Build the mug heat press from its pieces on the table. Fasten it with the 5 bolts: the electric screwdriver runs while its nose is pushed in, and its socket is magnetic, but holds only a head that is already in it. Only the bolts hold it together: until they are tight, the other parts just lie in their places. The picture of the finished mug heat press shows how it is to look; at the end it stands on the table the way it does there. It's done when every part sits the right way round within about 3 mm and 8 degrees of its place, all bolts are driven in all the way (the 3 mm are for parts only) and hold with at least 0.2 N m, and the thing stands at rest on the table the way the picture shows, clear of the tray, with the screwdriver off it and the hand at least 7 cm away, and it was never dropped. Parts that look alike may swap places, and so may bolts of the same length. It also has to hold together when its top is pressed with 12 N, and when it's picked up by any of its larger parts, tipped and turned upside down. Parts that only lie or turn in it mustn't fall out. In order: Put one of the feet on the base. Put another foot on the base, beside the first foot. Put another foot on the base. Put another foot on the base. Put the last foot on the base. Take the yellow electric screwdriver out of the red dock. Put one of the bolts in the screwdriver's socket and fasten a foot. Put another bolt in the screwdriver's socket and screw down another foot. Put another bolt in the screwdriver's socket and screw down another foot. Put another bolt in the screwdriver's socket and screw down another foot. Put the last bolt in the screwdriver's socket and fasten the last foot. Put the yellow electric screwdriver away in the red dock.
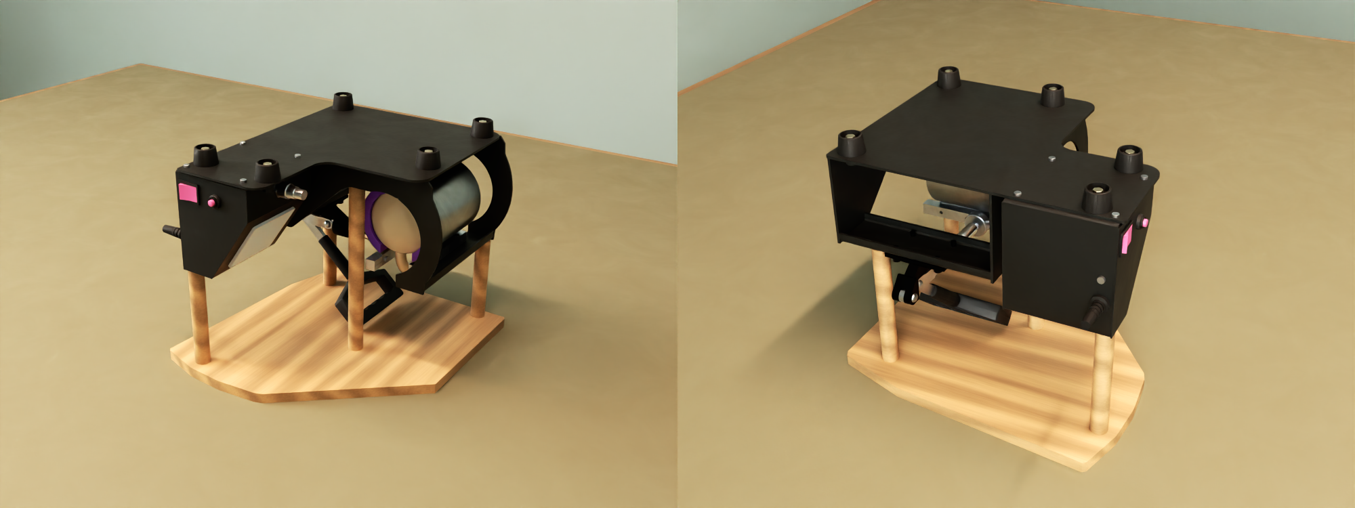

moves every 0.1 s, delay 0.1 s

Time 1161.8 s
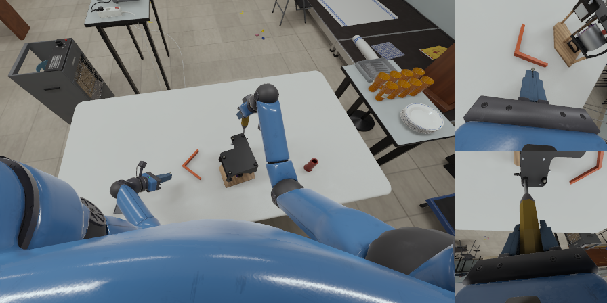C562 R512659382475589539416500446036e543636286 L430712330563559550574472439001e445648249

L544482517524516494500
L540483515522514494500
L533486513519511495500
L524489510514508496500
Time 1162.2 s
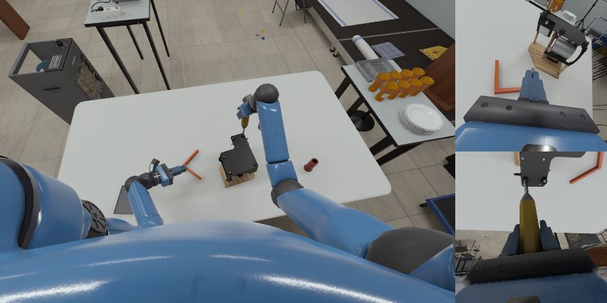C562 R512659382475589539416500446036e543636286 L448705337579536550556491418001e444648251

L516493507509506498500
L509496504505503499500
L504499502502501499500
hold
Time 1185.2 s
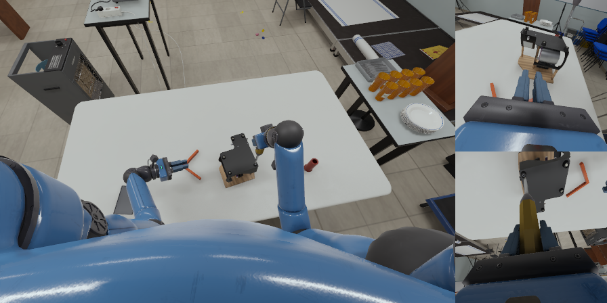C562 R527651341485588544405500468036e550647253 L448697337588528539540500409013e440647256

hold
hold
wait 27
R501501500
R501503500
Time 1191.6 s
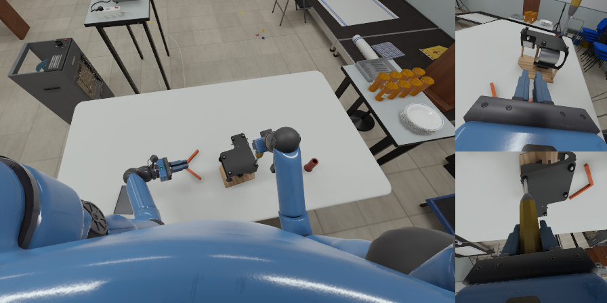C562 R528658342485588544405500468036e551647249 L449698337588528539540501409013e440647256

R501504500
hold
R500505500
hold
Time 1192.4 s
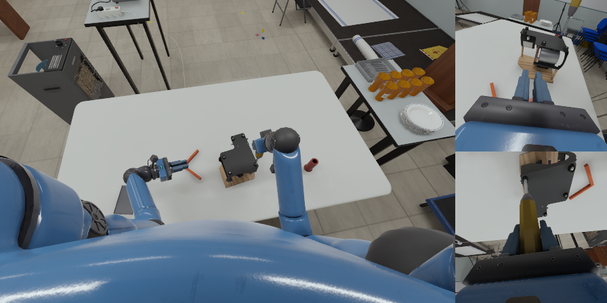C562 R528658342485588544405500468036e551647249 L449698337588528539540501409013e440647256

R501505500
hold
hold
hold
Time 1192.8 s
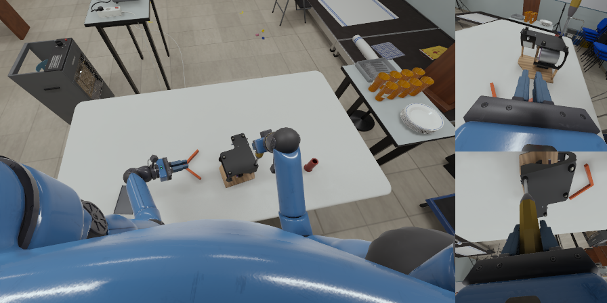C562 R528658342485588544405500468036e551647249 L449697337588528539540501409013e440647257

hold
hold
hold
R500505500
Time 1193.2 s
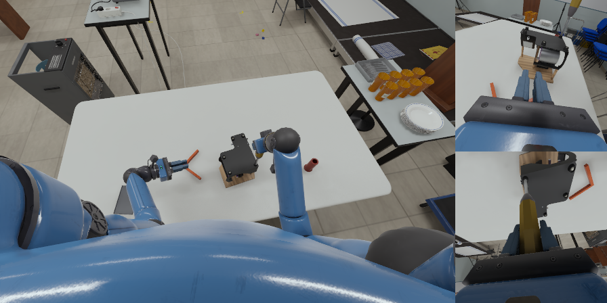C562 R528658342485588544405500468036e551647249 L449698337588528539540501409013e440647256

hold
R501505500
hold
hold
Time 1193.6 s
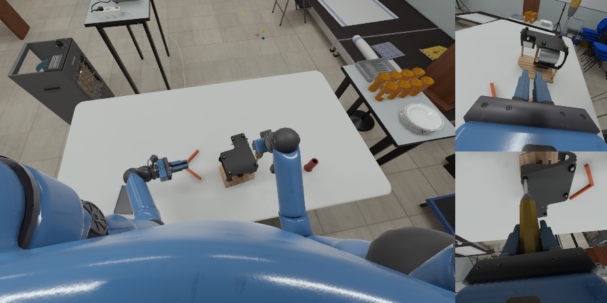C562 R528659342485588544405500468036e551647249 L449697337588528539540501409013e440647257

hold
hold
hold
hold
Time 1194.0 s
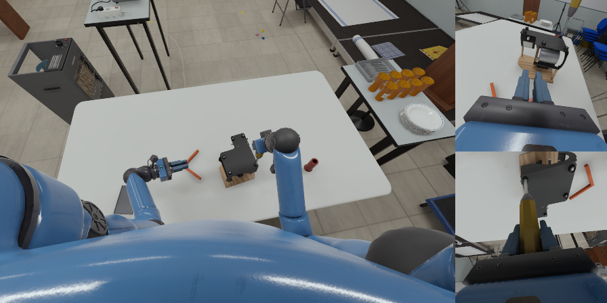C562 R528659342485588544405500468036e551647248 L449697337588528539540501409013e440647257

hold
hold
hold
R500505500
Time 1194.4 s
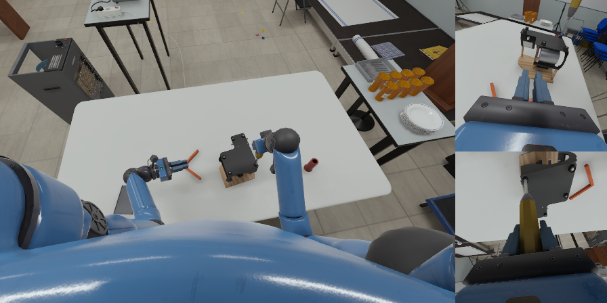C562 R528659342485588544405500468036e551647248 L449697337588528539540501409013e440647256

hold
hold
hold
hold
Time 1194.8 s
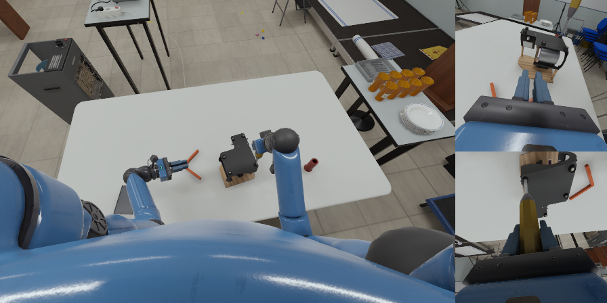C562 R528659342485588544405500468036e551647248 L449697337588528539540501409013e440647257

hold
R501505500
hold
hold
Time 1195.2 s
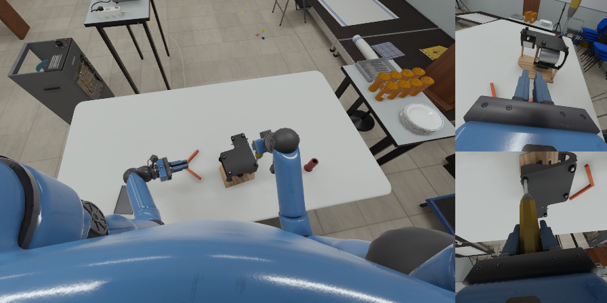C562 R528659342485588544405500468036e551647248 L449697337588528539540501409013e440647257

hold
hold
hold
hold
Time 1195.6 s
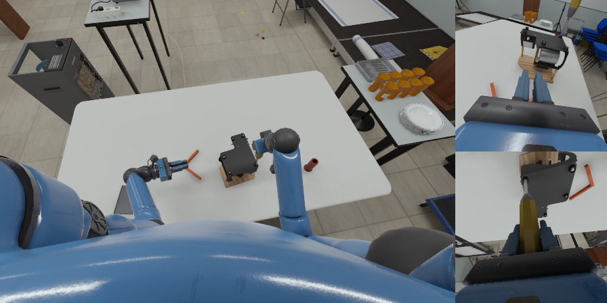C562 R528659342485588544405500468036e551647248 L449697337588528539540501409013e440647257

hold
R501504500
R501503500
R501501500
R500498499
R501496499
R501493500
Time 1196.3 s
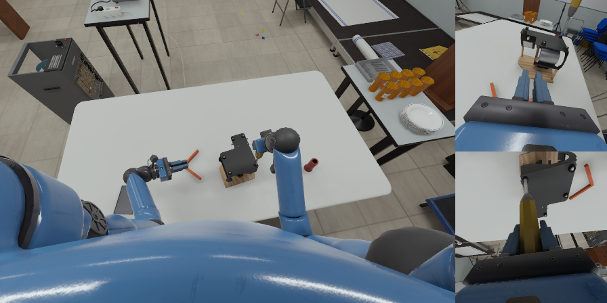C562 R528658342485588544405500468036e551647248 L449697337588528539540500409013e440647256

R501488500
R501484499
R500486498
R499489499
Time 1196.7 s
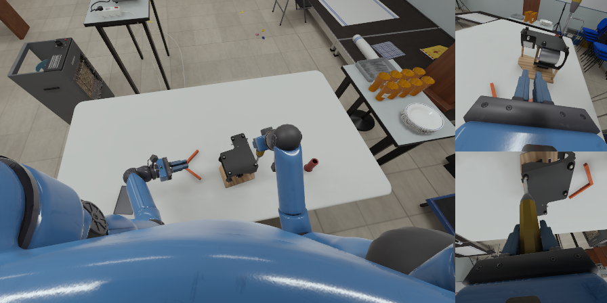C562 R528654342485589544405500468036e550647251 L448697337588528539540500409013e440647256

R499492500
hold
hold
hold
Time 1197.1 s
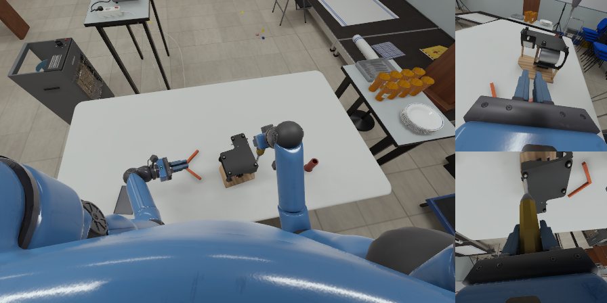C562 R528651342485589544405500468036e550647253 L448698337588528539540500409013e440647256

hold
hold
hold
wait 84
R504499500500501500500
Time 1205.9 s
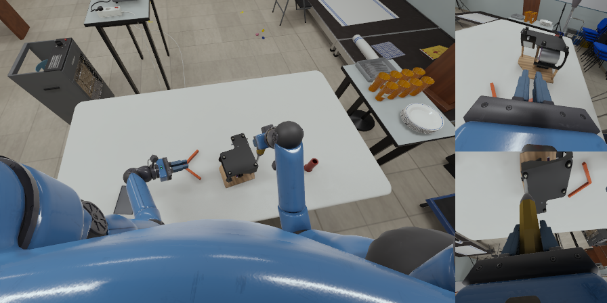C562 R528651342485589544405500468036e550647253 L448698337588528539540500409013e440647256

R509500501500503500500
R518502503500505499500
R527504504500508499500
R537506505499511499500
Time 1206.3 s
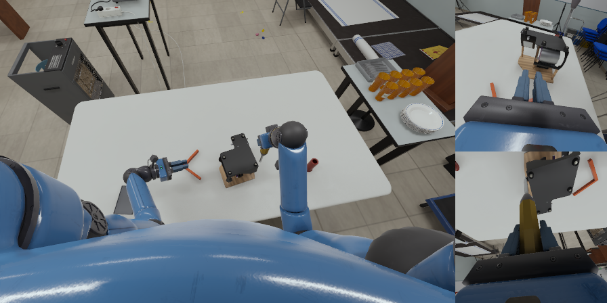C562 R535653343489589545403501476036e551647252 L448698337588528539540500409013e440647256

R544506506499513498500
R548507507500514498500
R550509508500515499500
R550510508500515499500
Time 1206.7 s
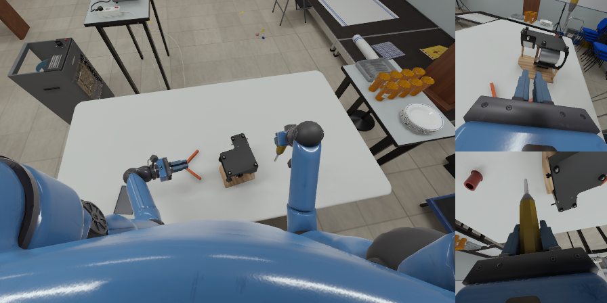C562 R556657347500589545400502496036e553647252 L448698337588528539540500409013e440647256

R549509508500515499500
R548509507500515500500
R548509506500515500500
R549509507500514500500
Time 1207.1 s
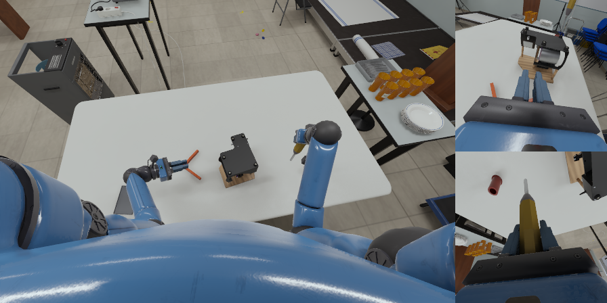C562 R577662350510589544402502518036e555646255 L448698337588528539540500409013e440647256

R550509509501514500500
R550509508501514500500
R549509507501513501500
R543510506501512501500
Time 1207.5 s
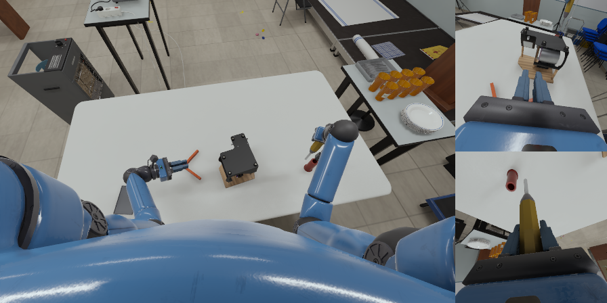C562 R599667354518589542407501538036e560645261 L448698337588528539540500409013e440647256

R536513505501510500500
R526517503501507500500
R517519502501505500500
R508521501500503500500
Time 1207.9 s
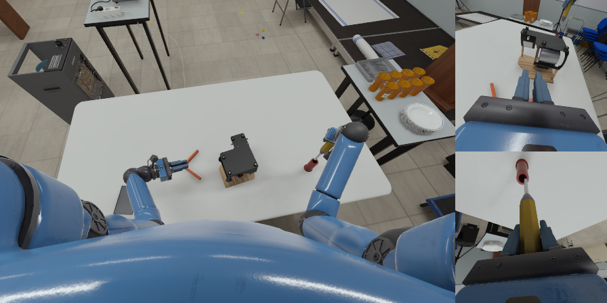C562 R611675356522589541412500548036e563644263 L448698337588528539540500409013e439647256

R502523500
R499525499
R499525499
R500524500
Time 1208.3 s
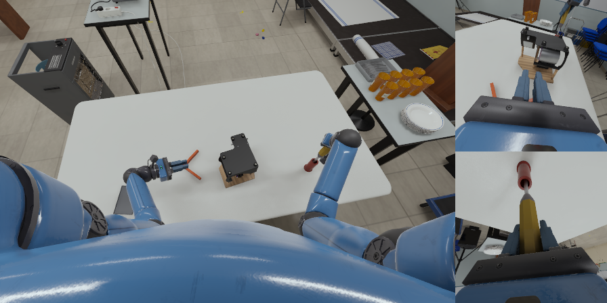C562 R612687356522589540413500549036e563644262 L448698337588528539540500409013e440647256

R500524499
R500521499
R500518499
R500513499
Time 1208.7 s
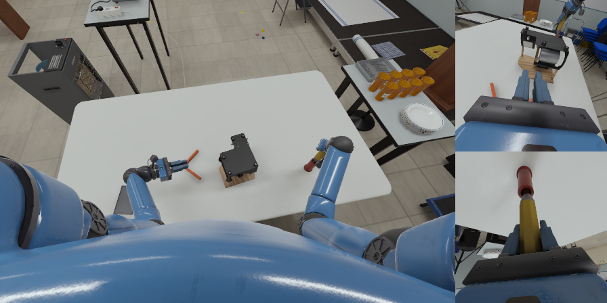C562 R612697356522589540413500549036e563645262 L448698337588528539540500409013e440647256

R499509498
R499506499
R500504499
R500502500
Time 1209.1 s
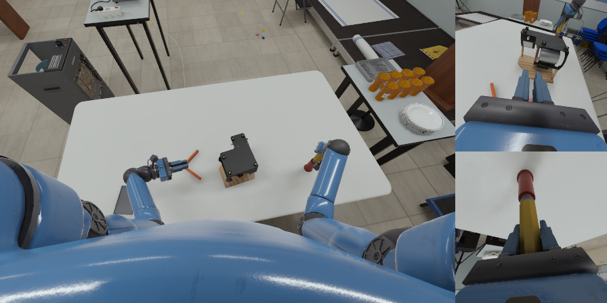C562 R612701356522589540413500549036e563645262 L448698337588528539540501409013e440647256

R500501500
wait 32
R500501500500500500524
R500502500
hold
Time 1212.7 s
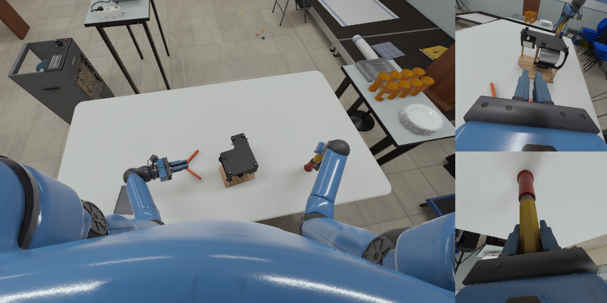C562 R613701356522589540413500549036e563645262 L449698337588528539540501409013e440647256

hold
R500501501501500500500
hold
hold
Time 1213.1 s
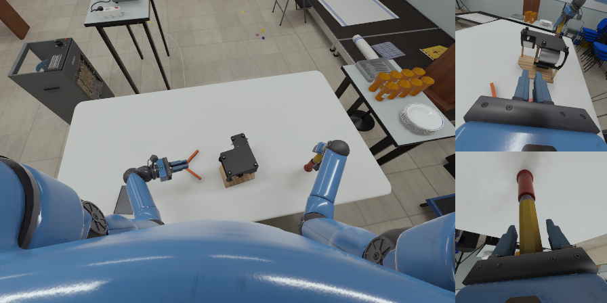C562 R612701356522589541413500549060e563645262 L448698337588528539540501409013e440647256

R500499499
R500496498
R499490496
R496485492
R494479490
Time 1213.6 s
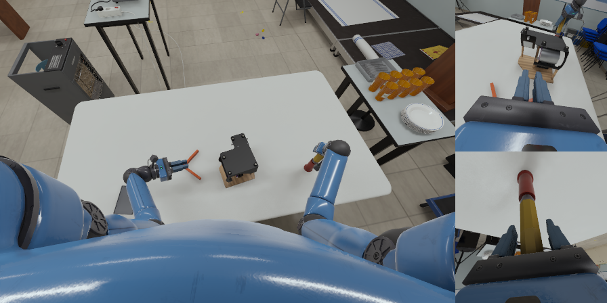C562 R612698355522589540413500549060e562645259 L448698337588528539540500409013e440647256

R493474488
R493471488
R493471488501500499500
R494474490502500499500
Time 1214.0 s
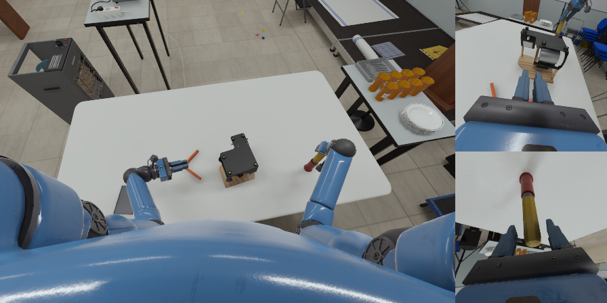C562 R609687350523588541413500549060e559646254 L449698337588528539540501409013e440647256

R496478492502500499500
R497483494
R498489496501500499500
R499494499
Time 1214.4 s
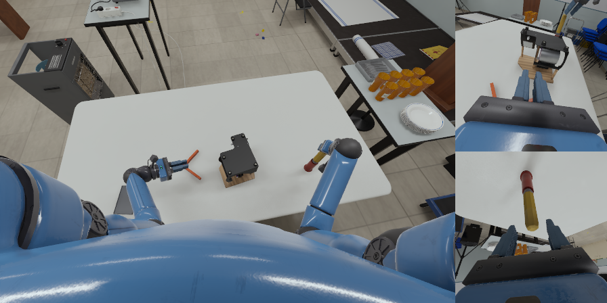C562 R607678346524587543413500549060e558647252 L448697337588528539540501409013e440647256

R500498500501500500500
hold
hold
hold
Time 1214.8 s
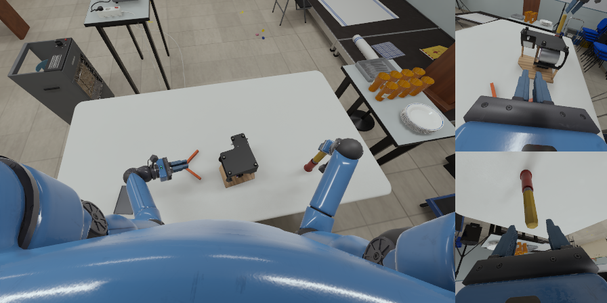C562 R607677346524586544413499549060e557647251 L448698337588528539540501409013e440647256

hold
hold
hold
hold
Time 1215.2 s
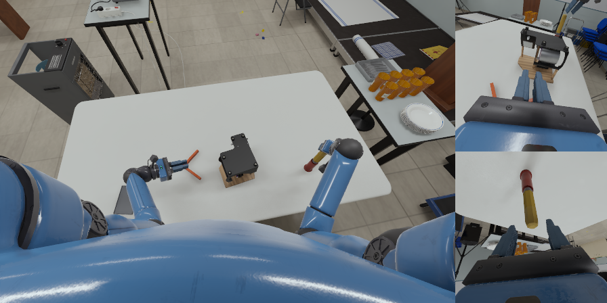C562 R607677346524586544413499549060e557647251 L448698337588528539540501409013e440647256

hold
hold
hold
hold
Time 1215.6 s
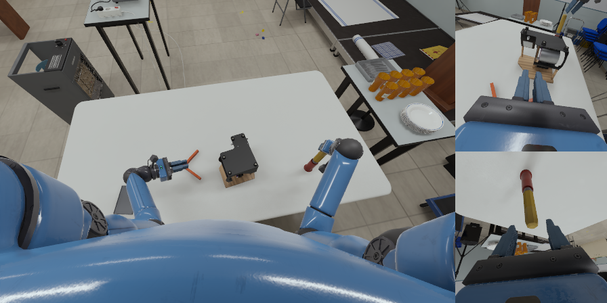C562 R607677346524586544413499549060e557647251 L448698337588528539540501409013e440647256

done
